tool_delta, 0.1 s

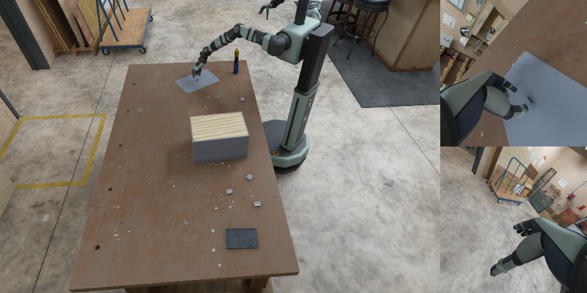R 358 969 2313, -23 97 -1, -55 -13 82, 81, tips 13 -10 103, 18 89 104, 3 89 105, -11 90 102. L -178 1204 1801, 0 100 0, 82 0 57, 21, tips 12 -16 104, 12 -62 105, 5 -37 62, -9 -34 55. Base. Camera 1251, 0 75 67, 100 0 0

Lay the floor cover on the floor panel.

R500500500t500500500 L501498519501500501499t500500500i500500500m500500500r500500500 B500500500
